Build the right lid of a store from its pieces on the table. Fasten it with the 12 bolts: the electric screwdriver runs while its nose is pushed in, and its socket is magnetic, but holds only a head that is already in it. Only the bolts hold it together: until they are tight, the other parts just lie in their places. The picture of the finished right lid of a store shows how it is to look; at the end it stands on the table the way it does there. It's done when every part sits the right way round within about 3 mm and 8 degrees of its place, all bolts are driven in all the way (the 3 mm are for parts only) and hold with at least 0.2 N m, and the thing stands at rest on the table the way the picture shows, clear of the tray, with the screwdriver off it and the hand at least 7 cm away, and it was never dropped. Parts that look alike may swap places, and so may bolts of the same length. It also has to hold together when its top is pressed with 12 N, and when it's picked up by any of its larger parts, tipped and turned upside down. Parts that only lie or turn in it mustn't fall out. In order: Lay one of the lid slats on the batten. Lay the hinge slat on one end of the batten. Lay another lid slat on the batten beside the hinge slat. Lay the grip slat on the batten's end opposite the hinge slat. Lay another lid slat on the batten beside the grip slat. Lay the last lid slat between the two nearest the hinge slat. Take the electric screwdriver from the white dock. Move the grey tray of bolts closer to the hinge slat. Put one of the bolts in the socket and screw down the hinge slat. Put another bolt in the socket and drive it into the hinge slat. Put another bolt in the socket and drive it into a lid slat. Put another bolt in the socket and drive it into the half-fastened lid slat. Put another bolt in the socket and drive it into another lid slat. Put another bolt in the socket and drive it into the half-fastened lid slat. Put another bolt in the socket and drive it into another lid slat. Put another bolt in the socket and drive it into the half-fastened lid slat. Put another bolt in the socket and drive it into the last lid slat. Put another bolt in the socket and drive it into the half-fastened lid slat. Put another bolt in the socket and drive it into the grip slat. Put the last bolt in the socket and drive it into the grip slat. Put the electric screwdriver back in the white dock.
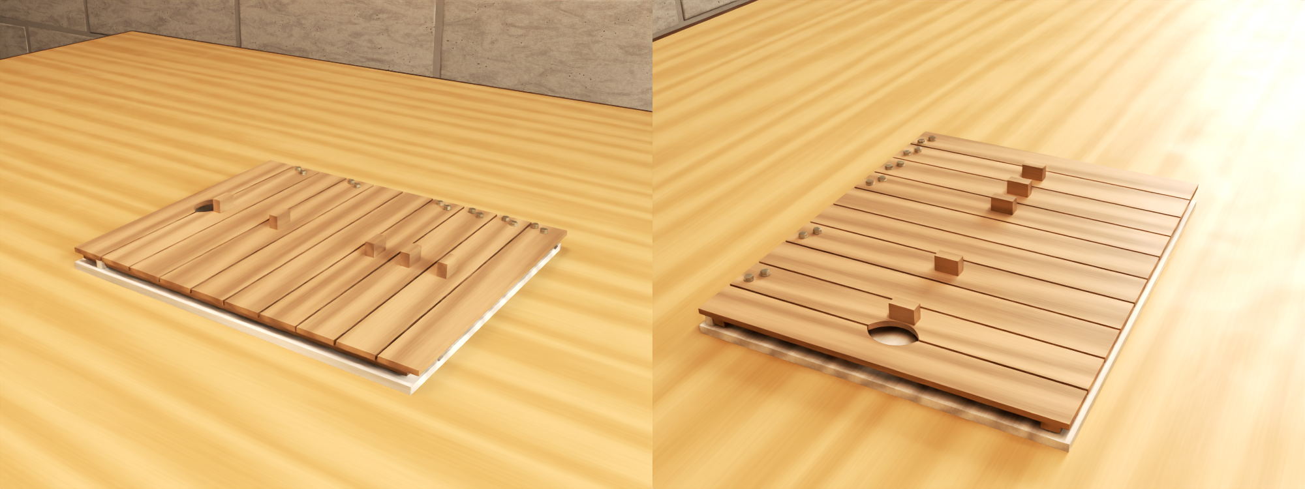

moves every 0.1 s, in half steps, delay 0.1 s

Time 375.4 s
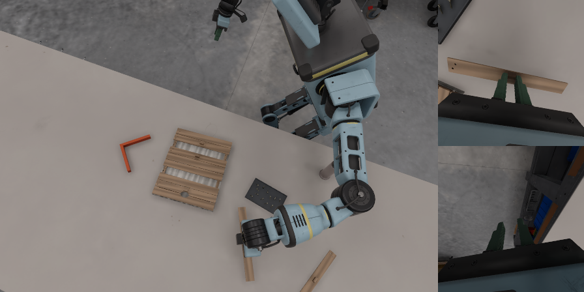C564 R511724500476597498496497400028e550672573 L537750277501600499512499401016e612690300

L432500586502454501500
L434500586500454500500
L432498586500454500500e439504514
L433498584500454500500
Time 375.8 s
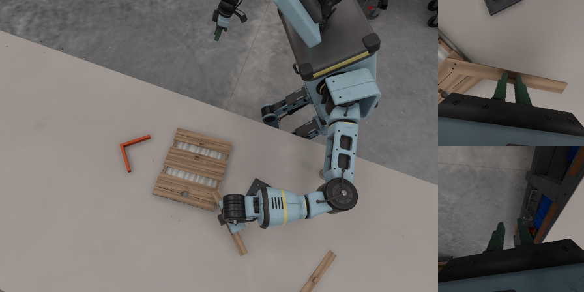C564 R511724499476597498496497400028e550671573 L522750296501600500545499411016e600692302

L433496582500454500500
L433498584502454501500
L433502584500454500500
L433500582499454502500
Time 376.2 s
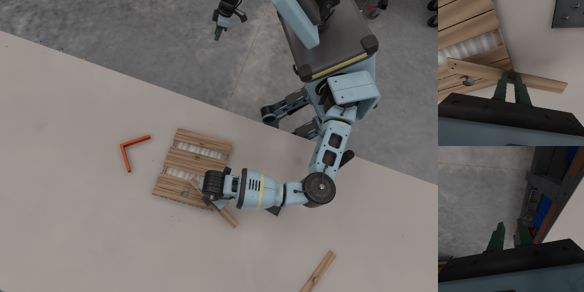C564 R511724499476597498496497400028e550672573 L508749314501600500572499431016e586693307

L433496584499454502500
L435496583500456500500e429500548
L440500574500460500500
L450506560499466502500
